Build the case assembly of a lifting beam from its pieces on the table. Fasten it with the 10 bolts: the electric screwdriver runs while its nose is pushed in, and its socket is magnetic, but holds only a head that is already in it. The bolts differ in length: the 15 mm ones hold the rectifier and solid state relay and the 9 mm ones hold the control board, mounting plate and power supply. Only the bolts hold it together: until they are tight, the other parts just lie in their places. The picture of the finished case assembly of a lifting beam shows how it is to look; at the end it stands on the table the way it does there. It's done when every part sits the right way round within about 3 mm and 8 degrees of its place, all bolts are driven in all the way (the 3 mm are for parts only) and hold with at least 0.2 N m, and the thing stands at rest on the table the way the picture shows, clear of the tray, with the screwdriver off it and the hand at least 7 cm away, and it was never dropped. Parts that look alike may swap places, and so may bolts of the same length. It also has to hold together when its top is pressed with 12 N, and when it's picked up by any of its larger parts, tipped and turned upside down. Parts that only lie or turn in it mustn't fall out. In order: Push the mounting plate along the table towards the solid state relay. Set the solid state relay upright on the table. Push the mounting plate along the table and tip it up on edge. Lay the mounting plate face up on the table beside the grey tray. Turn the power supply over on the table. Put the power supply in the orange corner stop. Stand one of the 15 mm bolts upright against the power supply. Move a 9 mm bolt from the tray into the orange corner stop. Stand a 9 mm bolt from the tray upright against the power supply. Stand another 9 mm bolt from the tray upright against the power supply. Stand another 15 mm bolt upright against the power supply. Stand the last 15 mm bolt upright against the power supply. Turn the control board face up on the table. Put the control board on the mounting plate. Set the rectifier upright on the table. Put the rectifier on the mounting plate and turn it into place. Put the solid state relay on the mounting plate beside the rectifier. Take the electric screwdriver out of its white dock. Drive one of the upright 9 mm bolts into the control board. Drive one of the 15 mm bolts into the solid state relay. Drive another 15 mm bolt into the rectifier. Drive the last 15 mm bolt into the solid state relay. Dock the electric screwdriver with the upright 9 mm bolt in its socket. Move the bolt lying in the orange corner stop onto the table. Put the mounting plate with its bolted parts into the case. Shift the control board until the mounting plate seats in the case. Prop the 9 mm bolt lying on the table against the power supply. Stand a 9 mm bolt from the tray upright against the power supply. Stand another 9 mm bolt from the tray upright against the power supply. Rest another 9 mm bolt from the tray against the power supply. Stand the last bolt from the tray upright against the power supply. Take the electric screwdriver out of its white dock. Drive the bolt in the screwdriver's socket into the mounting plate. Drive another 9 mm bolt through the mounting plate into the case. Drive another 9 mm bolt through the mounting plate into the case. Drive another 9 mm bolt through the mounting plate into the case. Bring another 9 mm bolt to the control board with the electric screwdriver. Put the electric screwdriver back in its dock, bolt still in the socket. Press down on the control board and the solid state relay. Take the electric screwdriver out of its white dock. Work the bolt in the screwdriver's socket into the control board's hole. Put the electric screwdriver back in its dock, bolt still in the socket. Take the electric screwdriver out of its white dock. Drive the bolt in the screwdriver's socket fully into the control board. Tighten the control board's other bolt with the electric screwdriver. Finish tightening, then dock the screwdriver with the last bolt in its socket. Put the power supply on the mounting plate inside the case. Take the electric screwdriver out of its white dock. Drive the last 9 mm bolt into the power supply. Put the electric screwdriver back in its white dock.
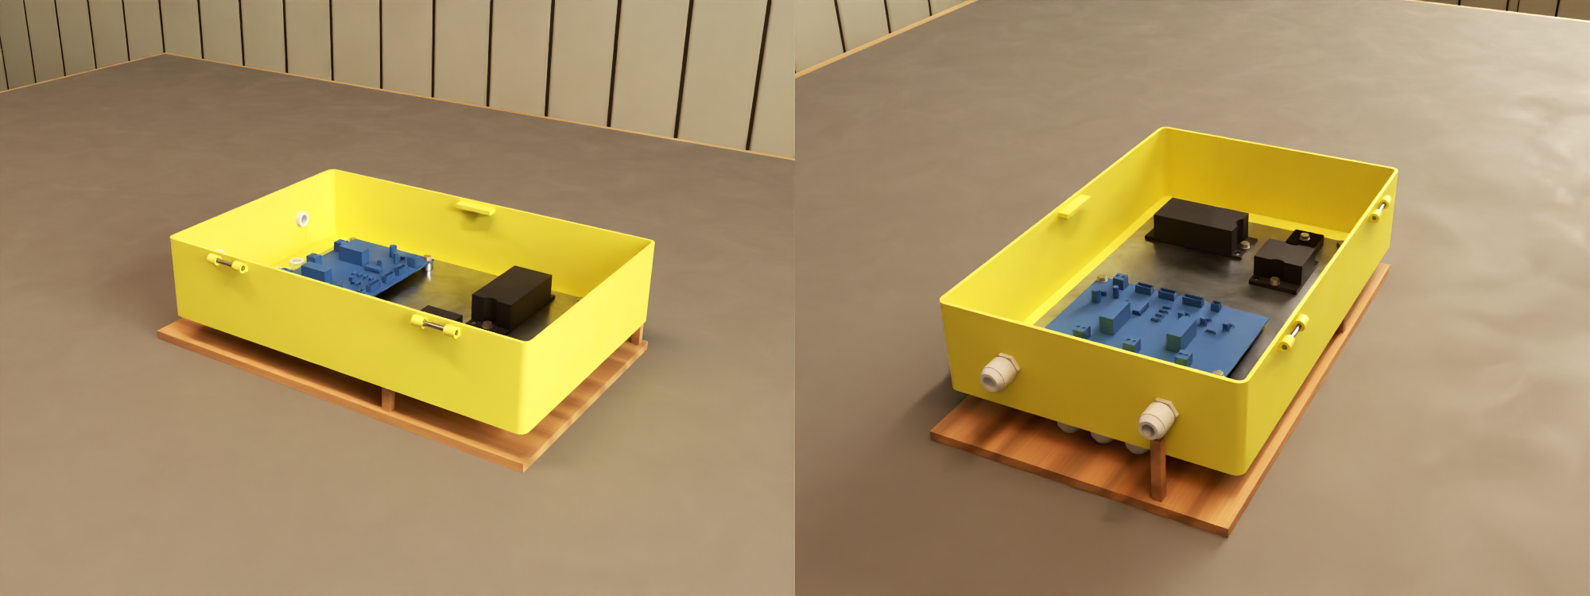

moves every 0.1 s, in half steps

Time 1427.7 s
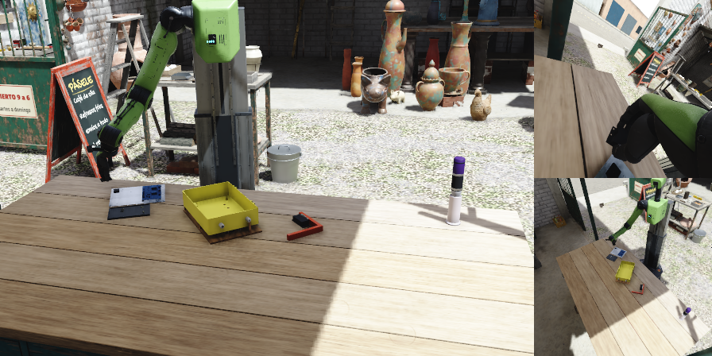C521 R338686749497600505451494587027t515526624i524568626m506568625r490544555e369620794

R531512494511524499500
R551516487513530498500
R571518477513532498500
R575516480513530498500
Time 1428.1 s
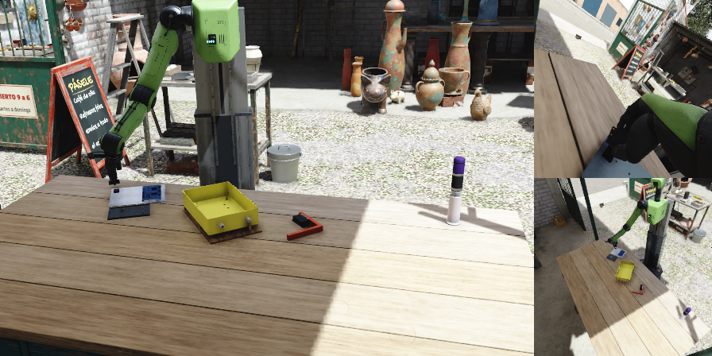C521 R347689747500599514469487594027t515526624i524568626m506568625r490544555e376618782

R565510492514526502500
R541510503509516505500
R518512505497506508500
R504512505490500507500
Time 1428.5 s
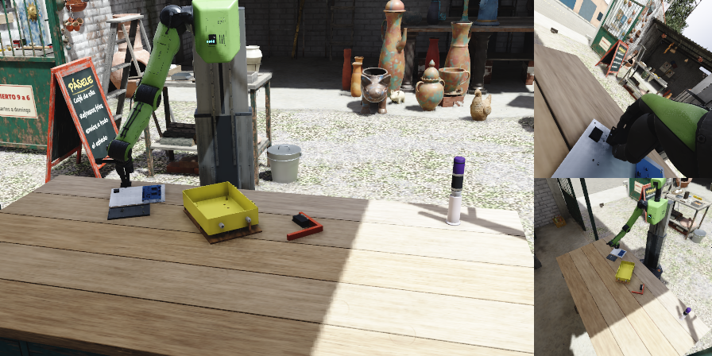C521 R357692747499598519482481597027t515526624i524568626m506568625r490544555e381616776

R502508504490498507500
R503506501493498503500
R503504501495498503500
R502502499496500502500
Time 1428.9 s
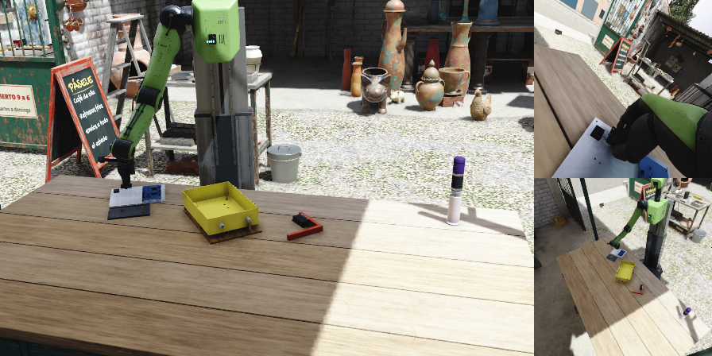C521 R357693747495599513481486597027t515526624i524568626m506568625r490544555e382619780

hold
R500500500498500501500
hold
hold
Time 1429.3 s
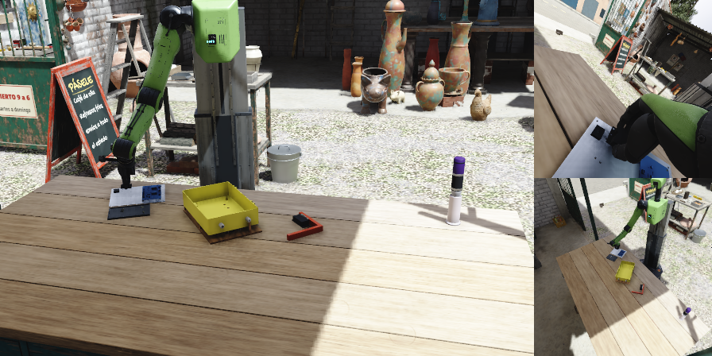C521 R357693747495599512481487597027t515526624i524568626m506568625r490544555e382620781

R500500500
hold
hold
hold
hold
hold
hold
hold
hold
hold
hold
hold
hold
Rt501517496
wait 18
R500502500
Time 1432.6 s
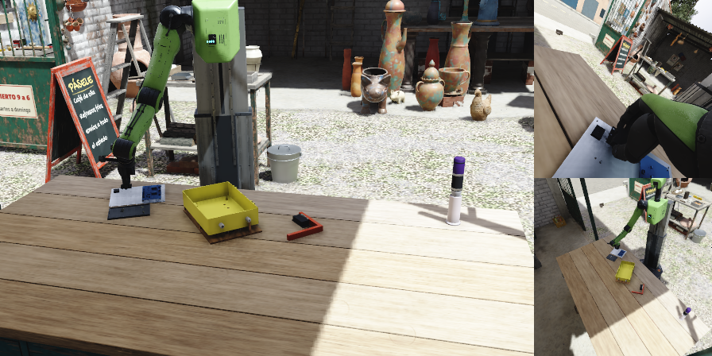C521 R357693747495599512481487597027t515526625i523567626m506567625r490544555e382620781

R497508499502502499500
R497512499
R499512498501500497500
R500510500
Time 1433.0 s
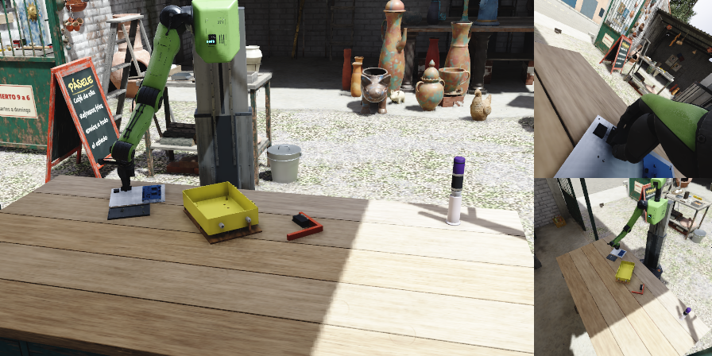C521 R356696747496599513482487597027t515526625i523567626m506567625r490544555e382618779

R500506500
R500504500
R502502499
hold
